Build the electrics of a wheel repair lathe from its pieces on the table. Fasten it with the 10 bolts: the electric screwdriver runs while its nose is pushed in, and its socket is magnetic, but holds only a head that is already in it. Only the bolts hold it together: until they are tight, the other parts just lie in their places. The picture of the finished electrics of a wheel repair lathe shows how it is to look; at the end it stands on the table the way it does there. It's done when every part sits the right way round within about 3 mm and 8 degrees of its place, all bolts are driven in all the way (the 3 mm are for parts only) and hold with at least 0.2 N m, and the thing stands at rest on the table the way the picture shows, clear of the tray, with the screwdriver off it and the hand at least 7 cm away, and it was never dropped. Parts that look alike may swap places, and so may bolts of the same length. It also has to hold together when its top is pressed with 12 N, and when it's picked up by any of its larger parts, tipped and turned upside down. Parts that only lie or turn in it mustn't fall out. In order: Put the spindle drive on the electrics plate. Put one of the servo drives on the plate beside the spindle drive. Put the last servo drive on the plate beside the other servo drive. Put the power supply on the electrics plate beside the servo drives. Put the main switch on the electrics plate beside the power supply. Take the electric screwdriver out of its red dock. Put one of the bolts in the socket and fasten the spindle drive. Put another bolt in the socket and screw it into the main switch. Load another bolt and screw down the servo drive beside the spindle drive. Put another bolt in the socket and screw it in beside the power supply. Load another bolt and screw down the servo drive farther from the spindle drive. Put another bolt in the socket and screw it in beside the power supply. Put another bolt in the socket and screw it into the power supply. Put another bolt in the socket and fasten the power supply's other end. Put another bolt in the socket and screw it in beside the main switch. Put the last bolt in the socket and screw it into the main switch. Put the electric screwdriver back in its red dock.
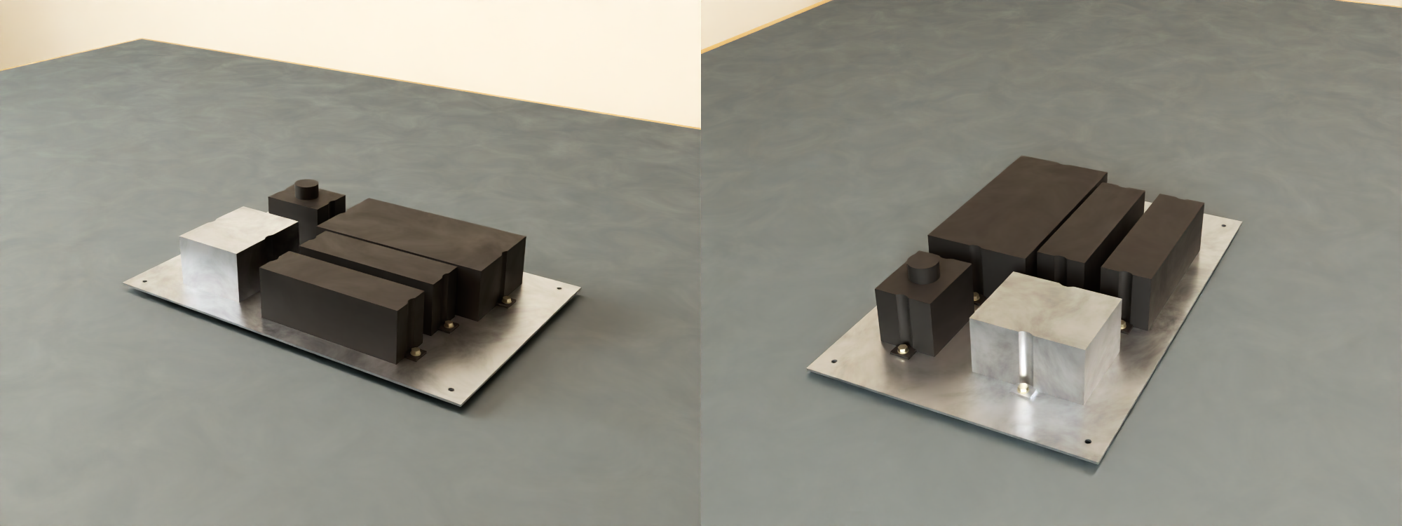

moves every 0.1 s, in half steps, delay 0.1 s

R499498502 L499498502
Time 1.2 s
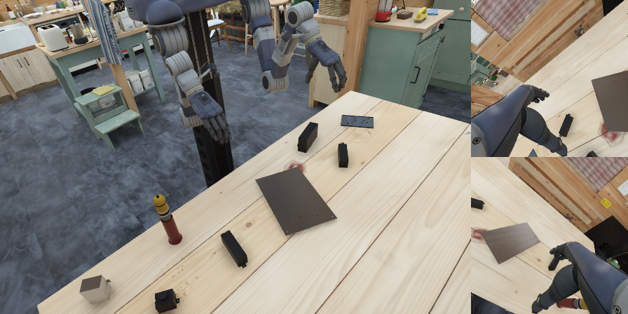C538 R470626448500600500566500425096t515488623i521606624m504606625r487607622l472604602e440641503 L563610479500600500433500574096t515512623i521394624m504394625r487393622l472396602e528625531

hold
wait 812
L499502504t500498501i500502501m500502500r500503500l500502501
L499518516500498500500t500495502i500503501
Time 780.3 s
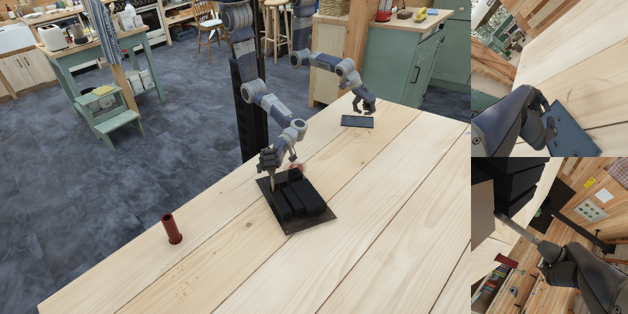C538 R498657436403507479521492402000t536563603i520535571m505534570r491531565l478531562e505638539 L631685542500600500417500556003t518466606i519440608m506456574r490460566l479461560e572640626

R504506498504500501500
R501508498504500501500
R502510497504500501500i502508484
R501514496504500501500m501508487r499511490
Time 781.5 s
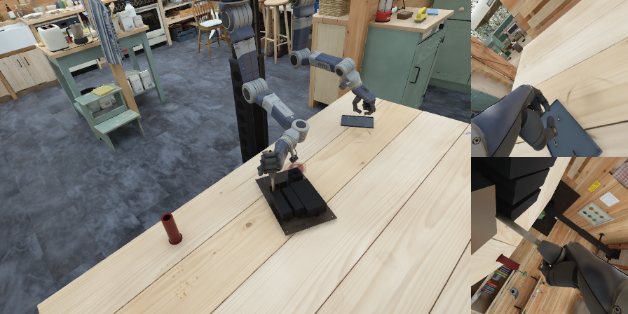C538 R499658434402508480520497402000t536563603i520535571m506534570r491531565l478531561e506637536 L631685543500600500417500556003t518466606i519440608m506456574r490460566l479461560e572640626

hold
hold
hold
Rr500511490
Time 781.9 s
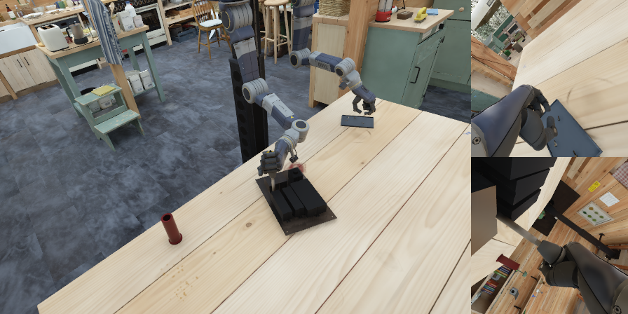C538 R499658434402508480520497402000t536563603i520535571m506534570r491531565l478531561e506637536 L631685543500600500417500556003t518466606i519440608m506456574r490460566l479461560e572640626

hold
hold
hold
Rr499511490
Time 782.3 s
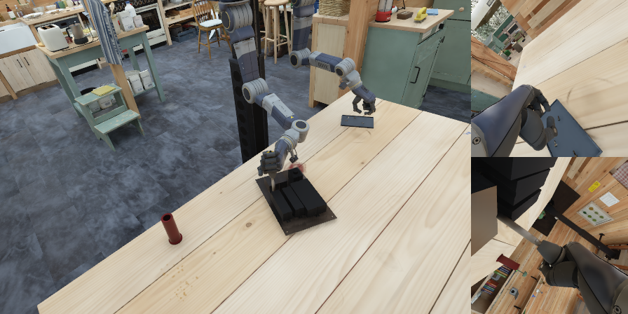C538 R499659434402508480520497402000t536563603i520535571m506534570r491531565l478531561e506637536 L631685543500600500417500556003t518466606i519440608m506456574r490460566l479461560e572640626

Rm499508487
hold
hold
hold
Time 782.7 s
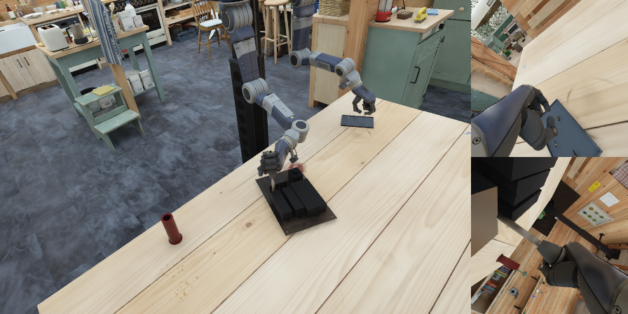C538 R499659434402508480520497402000t536563603i520535571m505534570r491531565l478531561e506637536 L631685542500600500417500556003t518466606i519440608m506456574r490460566l479461560e572640626

hold
Rl502510490
hold
Ri501508485m500508487
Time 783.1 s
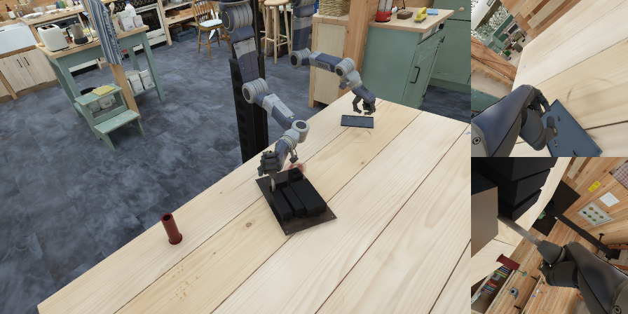C538 R499659434402508480520497402000t536563603i520535571m505534570r491531565l478531561e506637536 L631685542500600500417500556003t518466606i519440608m506456574r490460566l479461560e572640626

hold
hold
hold
hold
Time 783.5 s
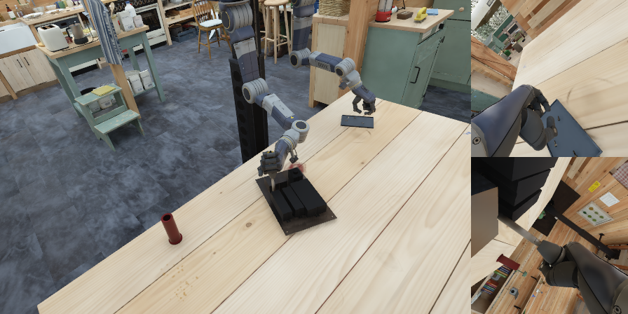C538 R499659434402507480520497402000t536563603i520535571m505534570r491531565l478531561e506637536 L631685542500600500417500556003t518466606i519440608m506456574r490460566l479461560e572640626

hold
hold
hold
Rm501509487
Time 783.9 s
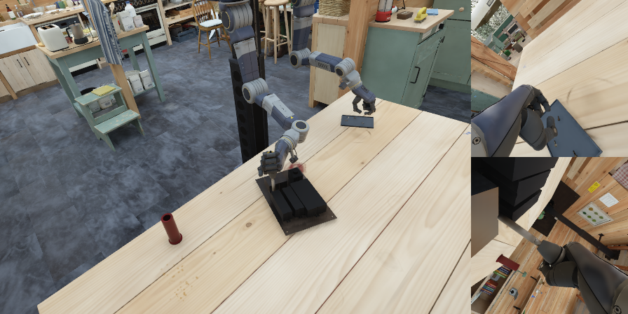C538 R499659434402507479520497402000t536563603i520536571m505534571r491531565l478531562e506637536 L631685542500600500417500556003t518466606i519440608m506456574r490460566l479461560e572640626

hold
Rl501509489
Rr498510489
hold
Ri501508484
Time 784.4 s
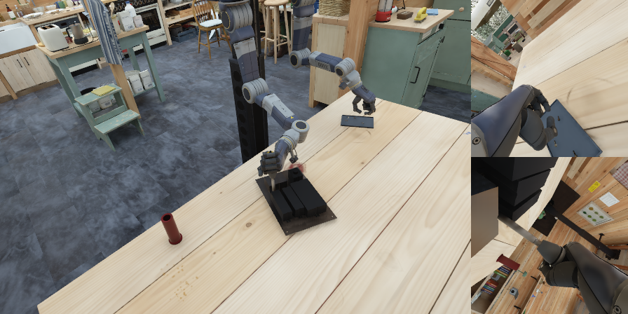C538 R499659434402508480520497402000t536563603i520535571m506534571r491531565l478531561e506637536 L631685542500600500417500556003t518466606i519440608m506456574r490460566l479461560e572640626

R501506503
R501500503m500508486
R501490503i502508484
R501480503r499511490
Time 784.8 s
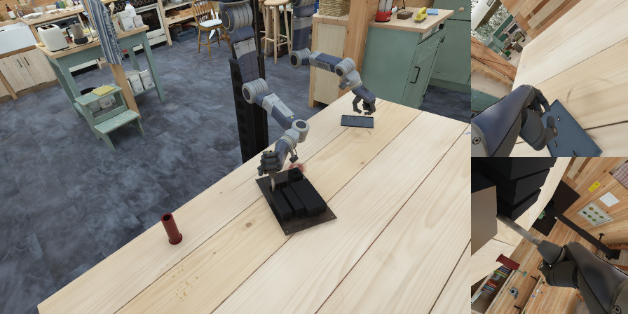C538 R499658434402508480520497402000t536563603i520535571m506534570r491531564l478531561e506637537 L631685542500600500417500556003t518466606i519440608m506456574r490460566l479461560e572641626

R501468503
R499452504
R499448509
R500452507m499509487r499511490
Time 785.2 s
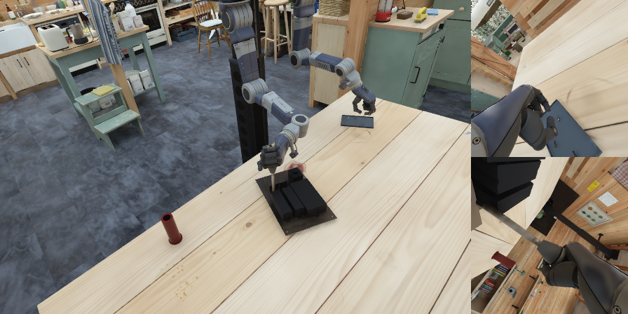C538 R499650434402507479520498402000t536563603i520535571m506534570r491531565l478531561e506638538 L631685542500600500417500556003t518466606i519440608m506456574r490460566l479461560e571640626

R499458504
R499466504
R499474504i501508484
R499482504
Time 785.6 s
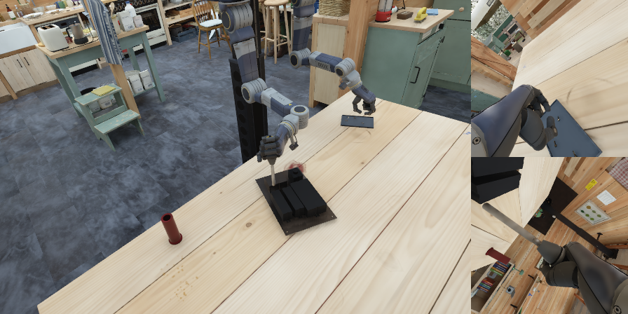C538 R499643435402507479520498402000t536563603i520535571m505534570r491531565l478531561e505638539 L631685542500600500417500556003t518466606i519440608m506456574r490460566l479461560e572640626

R499486504
hold
R499494502l502510490
Rm500509487
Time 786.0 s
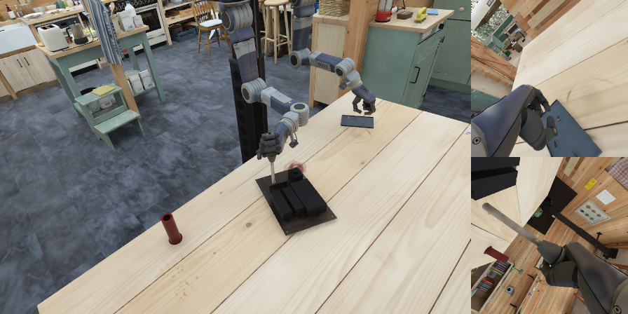C538 R499641435402507480520498402000t536563603i520535571m505534570r491531565l478531561e505638539 L631685542500600500417500556003t518466606i519440608m506456574r490460566l479461560e572640626

hold
Rr500511490
hold
hold
Rl501510490
hold
Rr499511489
hold
hold
hold
hold
hold
hold
Rr498511489
hold
hold
hold
hold
hold
hold
Rr499511489
Rm500509487
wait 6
Ri502508485
hold
hold
Rr500511489
hold
hold
Ri501508485
hold
Rr499511489
hold
hold
hold
Rl500509489
hold
Rr498511489
hold
hold
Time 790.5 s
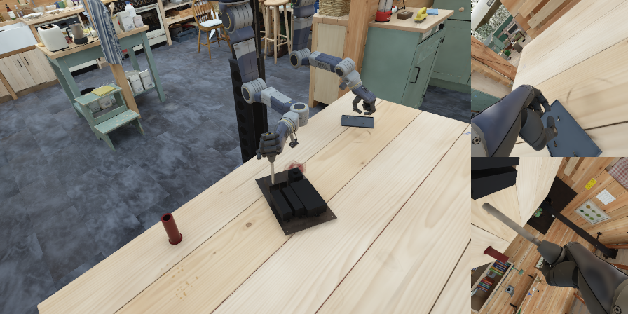C538 R499641435402507480520498402000t536563603i520535571m505534570r491531564l477531561e505638539 L631685542500600500417500556003t518466606i519440608m506456574r490460566l479461560e572640626

Rl501510490
Rl502510490 L499504502t500499499i500501499
L497518501500502500500t500496498i500504498m500500498r500500499l500500499
L496534502500504500500t501492496i501507496m500500497r500500497l500500498
Rr499511490 L496544502498504499500t501486493i502513493m500500497l501500497
L496548502498504499500t501487493i502512493m500500497r500500497
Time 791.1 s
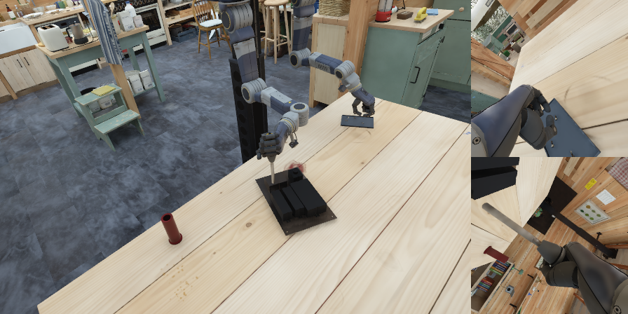C538 R499641435402507480520498402000t536563603i520535571m505534570r491531564l478531561e505638539 L630690542500600500418500557000t518461604i519445605m506456572r490460564l479461558e571640627

L497542501t502485491i503514492m500500497r500500497l501499497
L499530502500502500500t503483489i503515491m500500497r500500497
L502514504t503482488i503516490m500500497r500500497l500500498
L505504508500502500500t503481487i503517488m500500497r500500497l500500498
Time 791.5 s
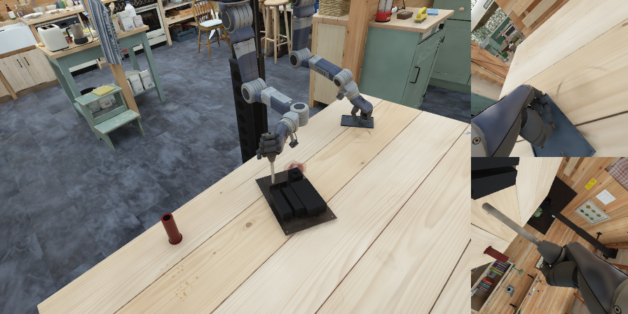C538 R499641435402507480520498402000t536563603i520535571m505534570r491531565l478531561e505638539 L630699542500600500419500559000t518458604i520448605m506456568r491460560l479460555e571640627

L503500509500512500500i504517488m500500497l500500498
L503498509498522499500t504480486i504518487m500500497r499499498l500499498
L505498510498530499500m500500497
L503500509500536500500t504480485m500499498l500499499
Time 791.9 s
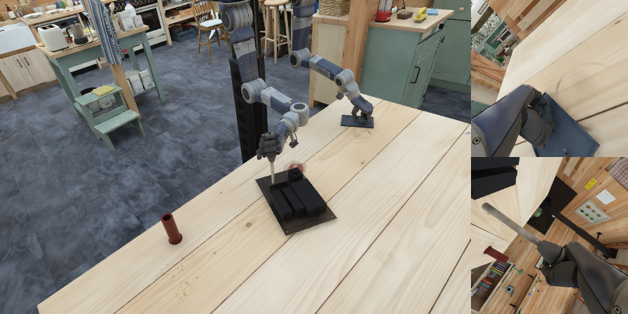C538 R499641435402507480520498402000t536563603i520535571m505534570r491531565l478531561e505638539 L631699544501600500426501568000t518458605i519448606m506456564r490459558l479460552e570640628

Rr500511489 L505500508500538500500t504479485i504519486r500499499l500499499
L505498508500538500500
L506498509500540500500r500499499l500499499
L507498507500540500500t504479484r500498499
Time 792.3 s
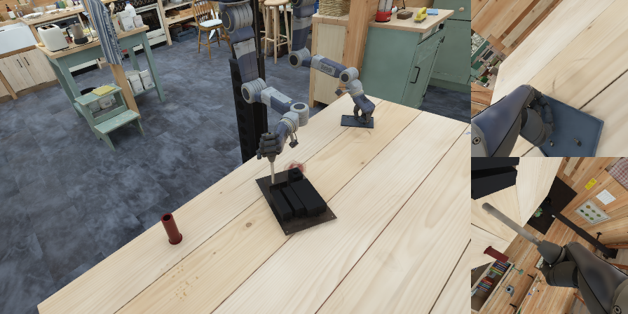C538 R499641435402507480520498402000t536563603i520535571m505534570r491531565l478531561e505638539 L632699545501600500448500586000t518458606i519448607m506455563r490458557l478459551e570640627

L507498504500538500500i504520485
L507500504500538500500
L507500504500538500500
Rr499511490 L507498504500540500500t504478483
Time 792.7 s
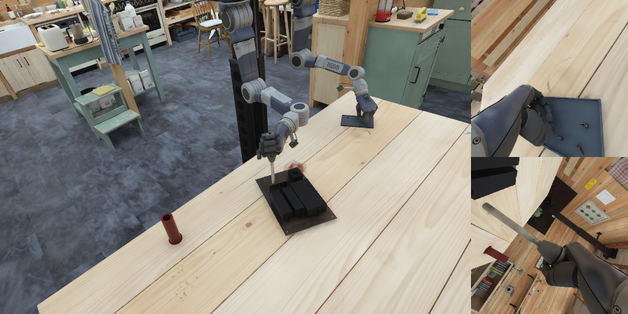C538 R499641435402507480520498402000t536563603i520535571m505534570r491531565l478531561e505638539 L634699546500600500475500597000t518458606i520449607m506455563r490457556l478458551e573640622

L508498503500538500500
L508500503500536500500e521496461
L506500502500536500500
L503498499500534500500
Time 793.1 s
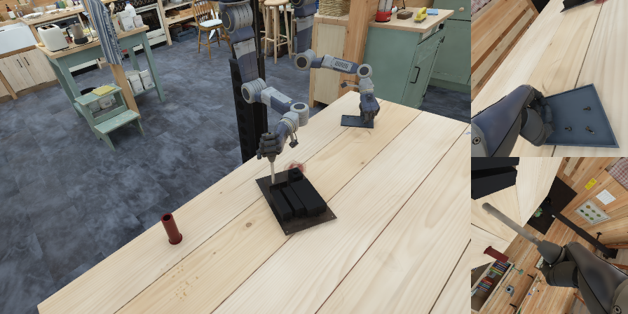C538 R499641435402507480520498402000t536563603i520535571m505534570r491531565l478531561e505638539 L636699546500600500504500600000t518458606i520449607m506455563r490457556l478458551e578640614

Rr498511489 L505494503500526500500
L503486502500520500500t504479484
L502472501500512500500t503486490i503513491m500501503r500502502l500501501
L502460501t501498497i500501498m500502507r500502504l501501504
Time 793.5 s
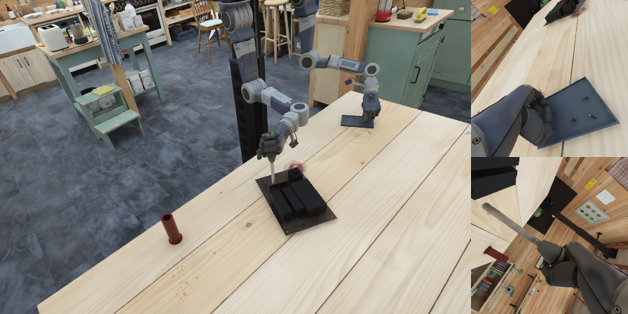C538 R499641435402507480520498402000t536563603i520535571m505534570r491531565l478531561e505638539 L636697546500600500522500597000t518458606i520449607m506455563r490457556l478458551e581639611

L500456500t500506500i499493500m500501507r500502509l501502508
L499462502l501502507
L499470502t500506501i499494501m500500502r500501505
L499478502t500504501m500500502r500500502
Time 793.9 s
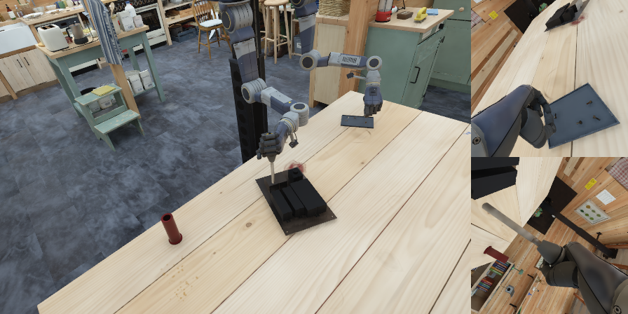C538 R499641435402507480520498402000t536563603i520535571m505534570r491531565l478531561e505638539 L637688546501600500523500597000t518463606i519443607m506457570r490459564l479461559e581639610

L499484502m500500502
L501490503i500499500m500500502r500500501
Rr499511490 L501494503t500501500m500500502
hold
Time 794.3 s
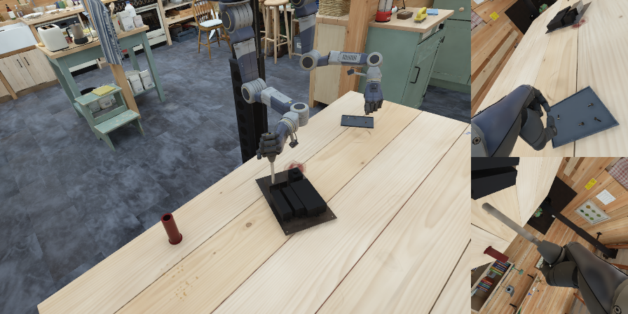C538 R499641435402507480520498402000t536563603i520535571m505534570r491531565l478531561e505638539 L637686546500600500523500597002t518466607i518440608m506457573r490460566l479461559e581639610

Rl502510490
Lm500499501
hold
hold
hold
Rr500511489
hold
hold
hold
hold
hold
Rr499511489
hold
hold
L499498502
hold
hold
Rr498510489
hold
hold
hold
hold
hold
hold
Rr499511489
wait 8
Rr500511489l501509489
hold
hold
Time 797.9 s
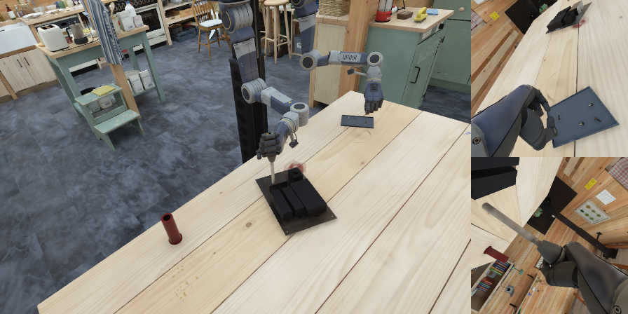C538 R499641435402507480520498402000t536563603i520535571m506534570r491531564l478531561e505638539 L637685546500600500523500597003t517466607i518440608m506456574r490460566l479461559e581639610

hold
hold
hold
Rr499511490
hold
hold
Rl502510490
hold
hold
Rr498511490
hold
hold
Rm500508486
hold
hold
hold
Rr499511489
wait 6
Rm500509487
Rl501510490
hold
hold
Rr500511489 L499498502500494500500
L499498502500486500500
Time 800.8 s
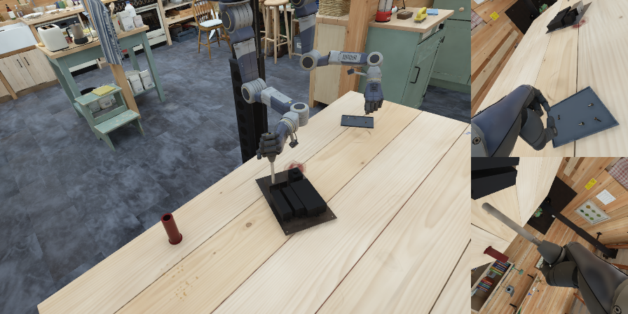C538 R499641435402507480520498402000t536563603i520535571m506534570r491531565l478531561e505638539 L637685546500600500522500597003t517466607i518440608m506456574r490460566l479461559e581639611

L499500502498478499500
L500500500498472499500
L498500499500468500500
L498500499500468500500
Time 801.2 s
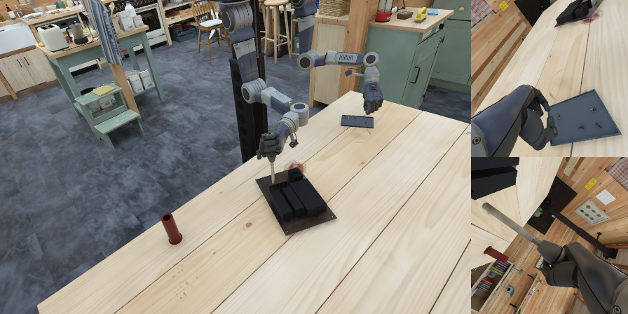C538 R499641435402507480520498402000t536563603i520535571m506534570r491531565l478531561e505638539 L637685545501600499507500600003t517466607i518440608m506456574r490460566l479461559e578640613

Rr499511489 L499500497500468500500
L501500498500468500500
L501500498498468499500
L500498500498468499500
